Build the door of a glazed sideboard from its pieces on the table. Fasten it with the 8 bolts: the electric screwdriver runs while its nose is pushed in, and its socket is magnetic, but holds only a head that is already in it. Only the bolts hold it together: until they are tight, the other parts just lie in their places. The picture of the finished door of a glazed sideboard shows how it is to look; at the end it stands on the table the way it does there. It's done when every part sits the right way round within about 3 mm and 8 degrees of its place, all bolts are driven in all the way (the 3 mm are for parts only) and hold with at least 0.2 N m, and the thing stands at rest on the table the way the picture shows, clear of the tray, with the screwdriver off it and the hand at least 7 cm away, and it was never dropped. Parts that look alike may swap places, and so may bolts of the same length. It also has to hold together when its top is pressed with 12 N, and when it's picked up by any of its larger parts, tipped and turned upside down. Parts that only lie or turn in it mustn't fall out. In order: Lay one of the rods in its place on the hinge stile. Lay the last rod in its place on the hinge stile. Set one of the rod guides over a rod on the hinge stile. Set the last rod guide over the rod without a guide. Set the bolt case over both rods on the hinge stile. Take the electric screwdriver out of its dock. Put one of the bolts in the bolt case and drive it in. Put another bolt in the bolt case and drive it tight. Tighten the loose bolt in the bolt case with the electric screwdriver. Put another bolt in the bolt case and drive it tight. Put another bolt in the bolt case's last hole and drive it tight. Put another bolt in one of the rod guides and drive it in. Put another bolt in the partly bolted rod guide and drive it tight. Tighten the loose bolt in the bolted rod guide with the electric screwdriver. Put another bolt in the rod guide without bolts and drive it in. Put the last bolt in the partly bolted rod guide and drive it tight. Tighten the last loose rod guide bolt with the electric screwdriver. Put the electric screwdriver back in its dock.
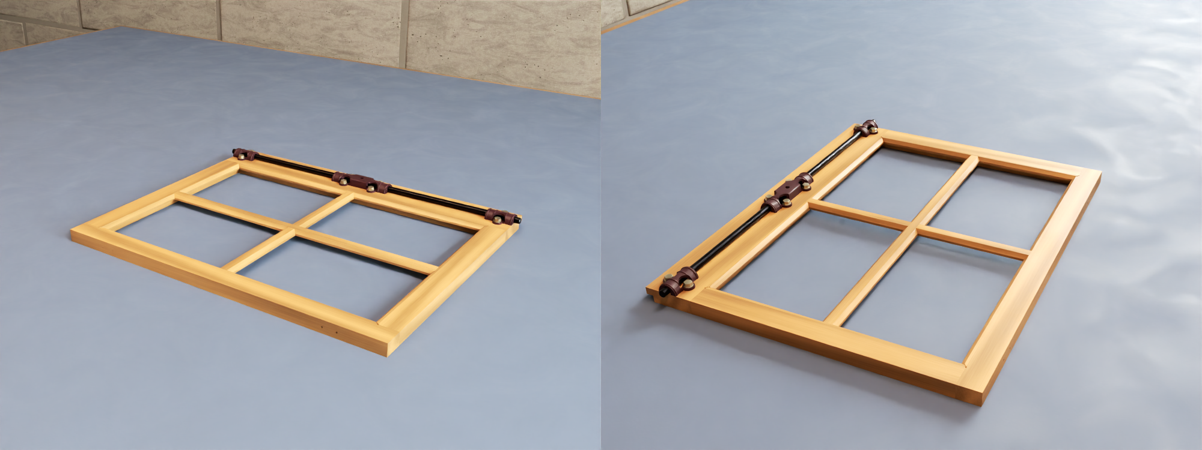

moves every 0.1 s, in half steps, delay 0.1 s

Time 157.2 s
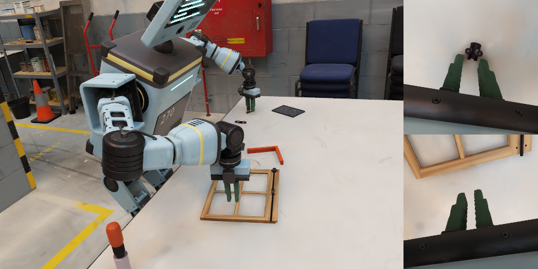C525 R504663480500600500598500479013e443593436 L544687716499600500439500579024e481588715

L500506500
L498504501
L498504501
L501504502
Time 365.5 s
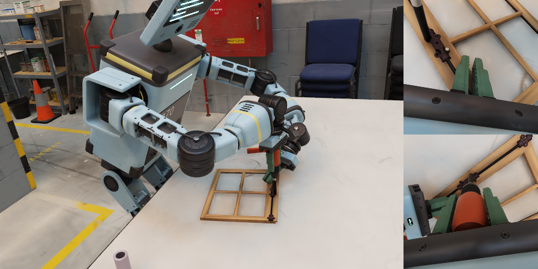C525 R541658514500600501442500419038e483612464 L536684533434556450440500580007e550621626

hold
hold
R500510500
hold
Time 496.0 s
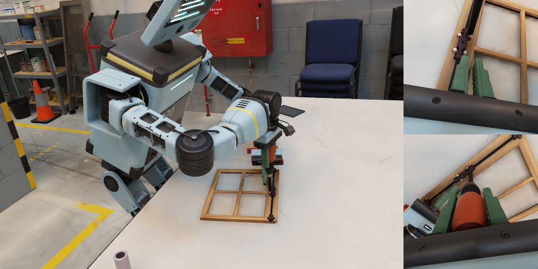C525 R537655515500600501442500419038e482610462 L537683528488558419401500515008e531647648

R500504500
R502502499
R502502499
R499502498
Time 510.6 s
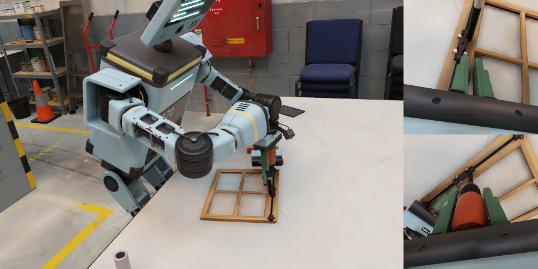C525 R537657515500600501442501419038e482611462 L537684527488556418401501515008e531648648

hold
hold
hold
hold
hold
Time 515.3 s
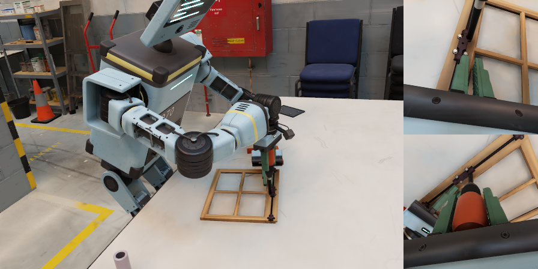C525 R537658515500600500442500419038e481611462 L537684527488556418401500515008e531648648

hold
R500508500
hold
hold
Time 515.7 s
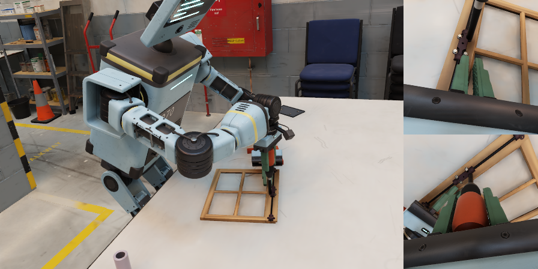C525 R537658515500600500442500419038e482612462 L537684527488556418401500515008e531648648

hold
hold
R500508500
hold
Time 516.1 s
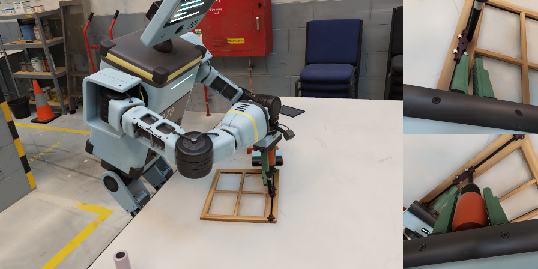C525 R537658515500600500442500419038e482612462 L537684527488556418401500515008e531648648

hold
R500508500
hold
hold
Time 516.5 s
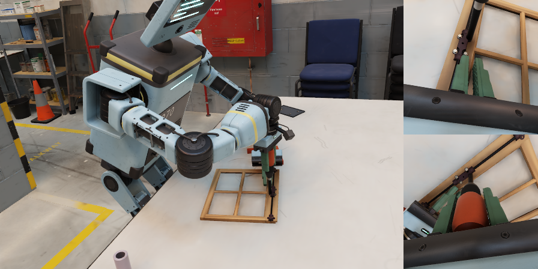C525 R537658515500600500442500419038e482612462 L537684527488556418401500515008e531648648

hold
R499508498
hold
R500508500
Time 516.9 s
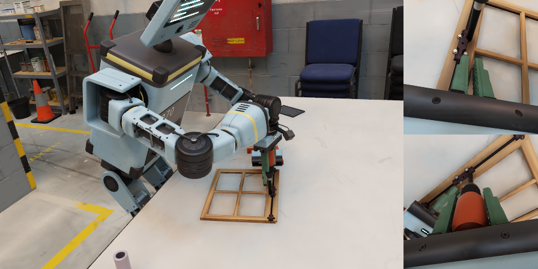C525 R537658515500600501442501419038e481612462 L537684527488556418401500515008e531648648

hold
R500508500
hold
hold
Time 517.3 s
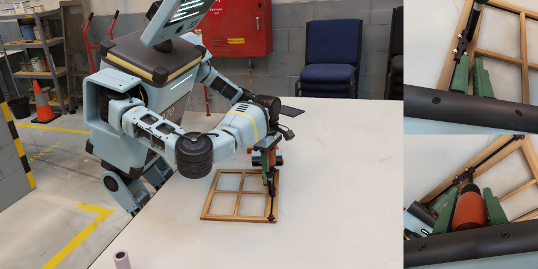C525 R537658515500600500442500419038e482612462 L537684527488556418401500515008e531648648

hold
R500510500
hold
hold
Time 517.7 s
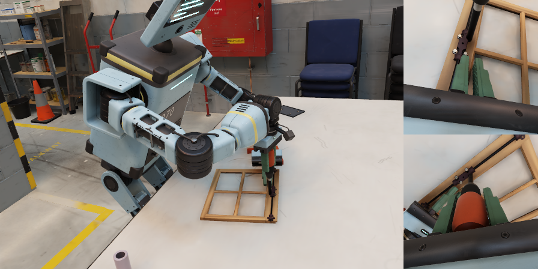C525 R537659515500600500442500419038e482612462 L537684527488556418401500515008e531648648

R499506498
hold
R500508500
hold
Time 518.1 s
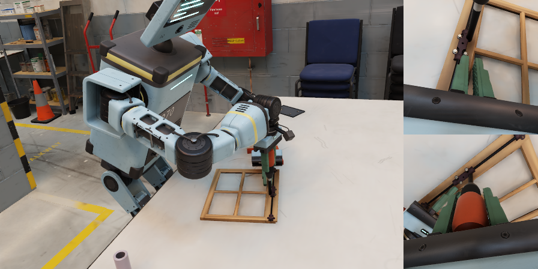C525 R537659515500600501442500419038e481612462 L537684527488556418401500515008e531648648

R500508500
hold
hold
hold
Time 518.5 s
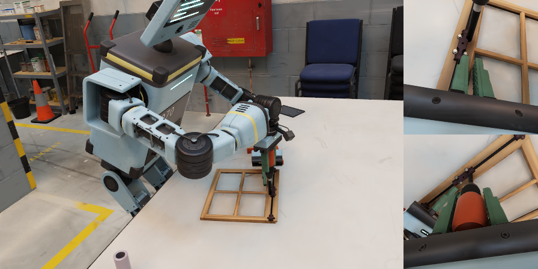C525 R537659515500600500442500419038e482612462 L537684527488556418401500515008e531648648

R499510498
hold
R500508500
hold
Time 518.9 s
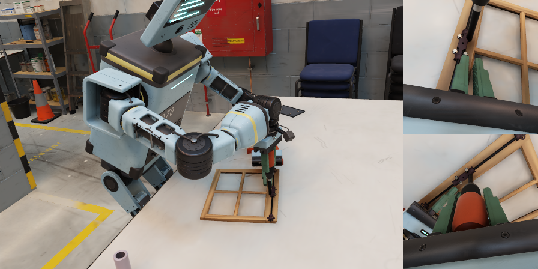C525 R537659515500600500442500419038e481612462 L537684527488556418401500515008e531648648

hold
hold
hold
hold
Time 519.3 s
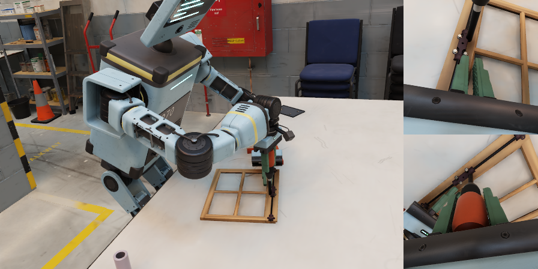C525 R537659515500600500442500419038e482612462 L537684527488556418401500515008e531648648

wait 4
Re493542512
R499506498
R499504498
R499500498
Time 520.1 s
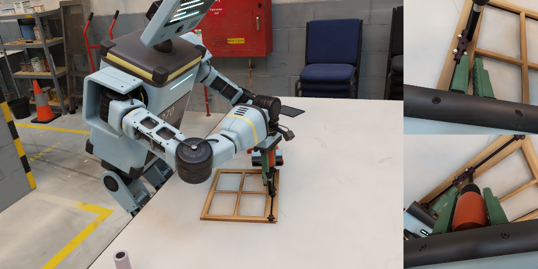C525 R537659515500600501442500419038e481617464 L537684527488556418401500515008e531648648

R499498498e501490496
R499494498
R499490498e503480495
R501486498
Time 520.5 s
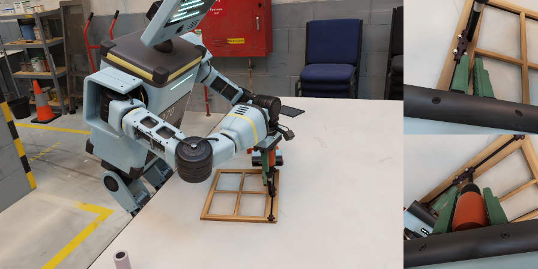C525 R537658515500600501442501419038e481614463 L537684527488556418401500515008e531648648

R501484498
R500488500
R502488499
R502488499
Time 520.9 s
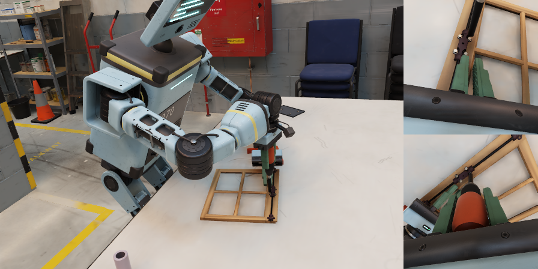C525 R537655515500600501442500419038e481612462 L537684527488556418401500515008e531648648

R500488500
R500490500
R502490499
R502492499
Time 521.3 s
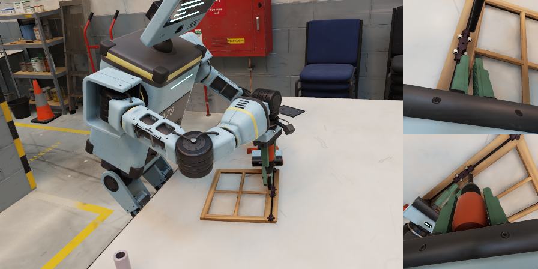C525 R537653514500600501442500419038e482611462 L537684527488556418401500515008e531648648

hold
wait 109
L499512504
R499488498e503484495 L499504502
R499478496e502470491 L501494502
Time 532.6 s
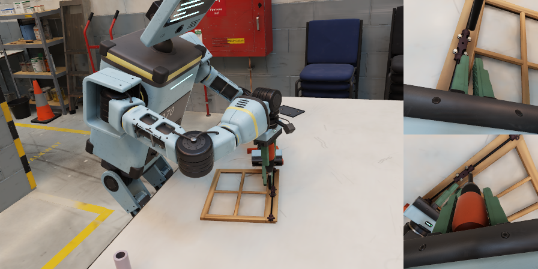C525 R537652514500600501442500419038e482610462 L537684527488557418401500515008e531648648

R493472475e489464476 L502476506
R486472448 L502462514
R478480427 L514470542506504498500
R477482417 L530478573512508497500
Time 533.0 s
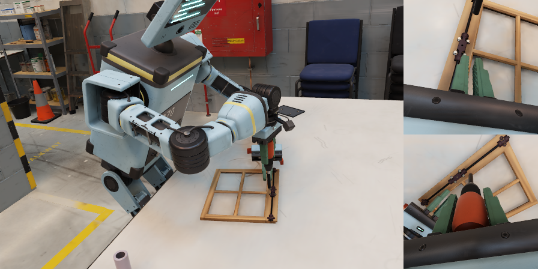C525 R535646504500600501442501419038e477604455 L538678532487559420401500516008e533645652

R480486420 L536488592516512498500
R485488431 L536492600518514497500
R488490447 L536494600518516497500
R489490460 L538492600517516495500
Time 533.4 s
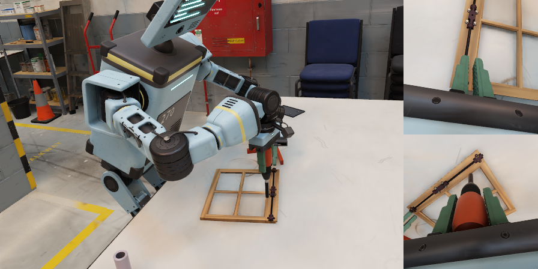C525 R531644489500600501442501419038e467603447 L546675553481569430403500525008e536634666

R493492473 L540496601517514495500
R495496483 L540496601517514495500
R498498492 L539500603517514495500e494454545
L539504605517514493500
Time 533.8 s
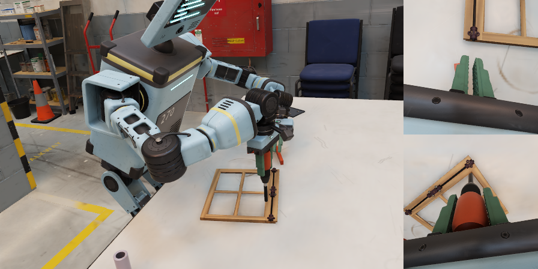C525 R530643484500600501442500419038e464602445 L555674576477578441407500536008e534624677

L539504603517514493500
L538502600517514493500
L538500600519514493500
L540500601518514491500
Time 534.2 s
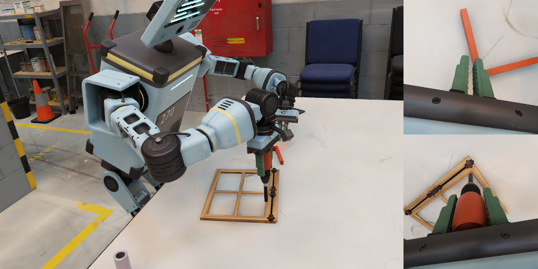C525 R530643485500600501442500419038e464602446 L564675598476586455411499545008e532616685

L540498601516514491500
L537498604516514491500
L539500603516514491500
L542502600516514489500
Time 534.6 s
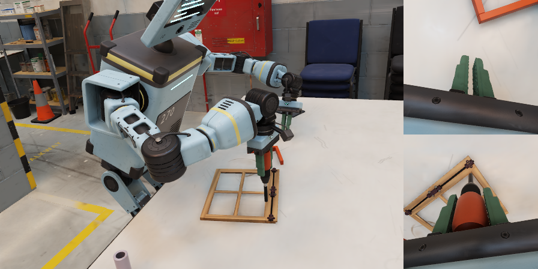C525 R530643485500600501442500419038e465602446 L573674621478592468416499555008e528610691

L541502597516514489500
L539502597516514489500
L537504598516514489500
L538506600515514488500
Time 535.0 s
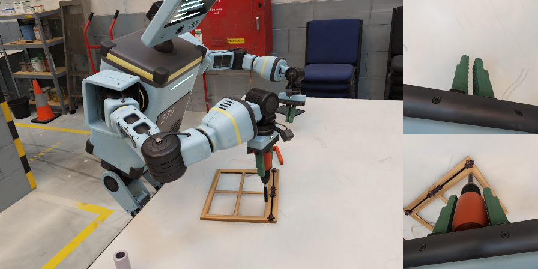C525 R530643485500600501442500419038e465602446 L581675643483597480423499563008e526607694

L538508601515514488500
L539508603513514488500
L540508601513514486500e496486507
L542508598513514486500
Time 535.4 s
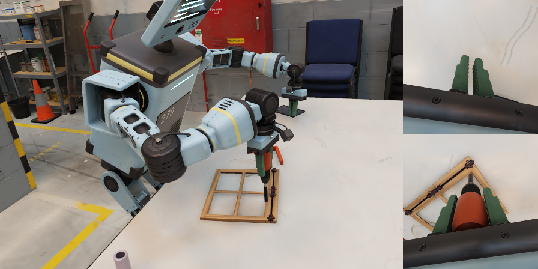C525 R530643485500600501442500419038e464602446 L590677666491599492430500572008e524604696

L543512596513514486500
L540520593513514486500
L538522587511512487500
L534520578509510489500
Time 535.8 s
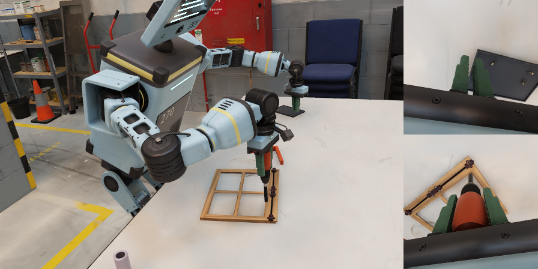C525 R530643485500600501442500419038e464602446 L599680686500600501438500578008e525605695

L528518563509508489500
L523516546508508490500
L517510531
L512506520503502497500
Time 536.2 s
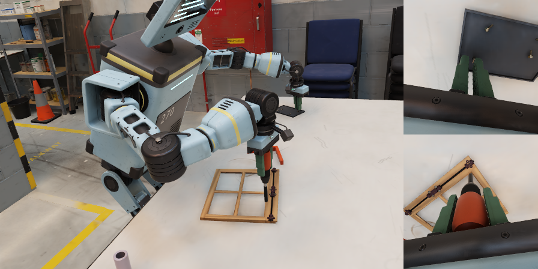C525 R530643485500600501442500419038e465602446 L604684698507600505442500582008e526607694

L507504511
hold
hold
hold
hold
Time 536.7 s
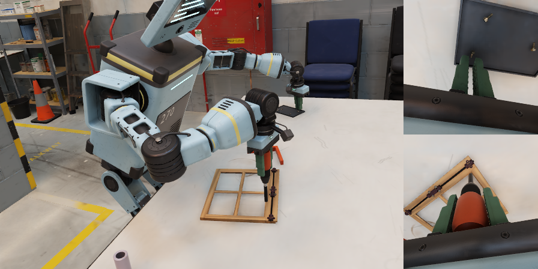C525 R530643485500600501442500419038e465602446 L605684699507600506443499582008e527608693

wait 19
L502502499
L502504499
L502506499
L501506502
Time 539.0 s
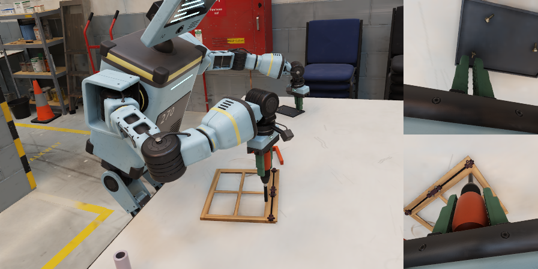C525 R530643485500600501442500419038e465602446 L606685699507600506443499582008e527608693

L501506502
L501506502
L501508502
L498508501
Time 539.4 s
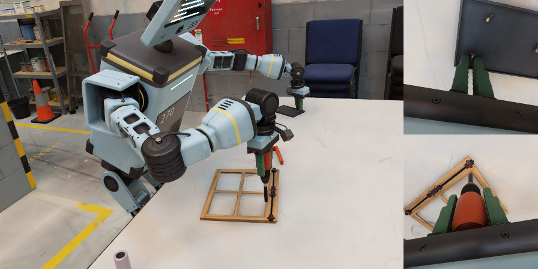C525 R530643485500600501442500419038e465602446 L606686699507600506443499582008e528609692

L498508501
hold
L499504498
hold
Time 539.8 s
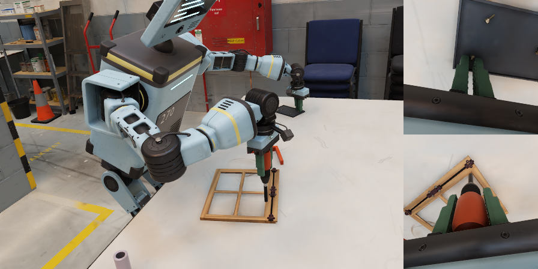C525 R530643485500600501442500419038e465602446 L605687699507600506443499582008e528609692

L500502500
L499504502
hold
L500500500
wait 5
L500500500500500500497
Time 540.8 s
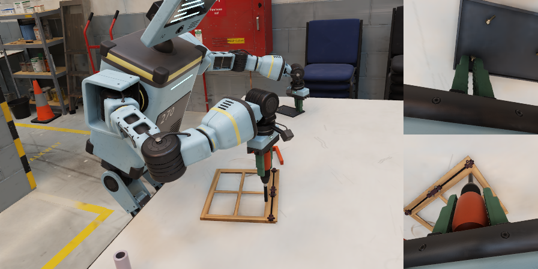C525 R530643485500600501442500419038e465602446 L605688699507600506443499582008e528610692

hold
L498500501500500500497
hold
hold
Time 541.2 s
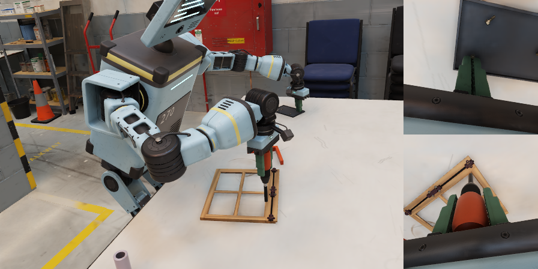C525 R530643485500600501442500419038e465602446 L605688699507600506443499582002e527609692

L500494500500500500504
L500490500
L500486500
L500484500
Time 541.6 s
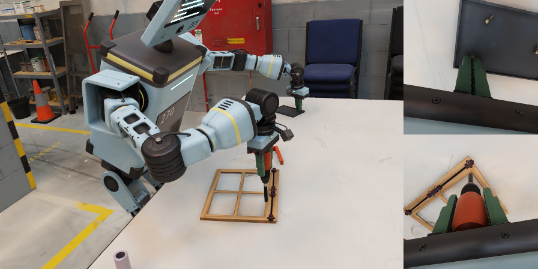C525 R530643485500600501442500419038e465602446 L605686699507600506443499582002e527609693

L500486500
L500490500
hold
hold
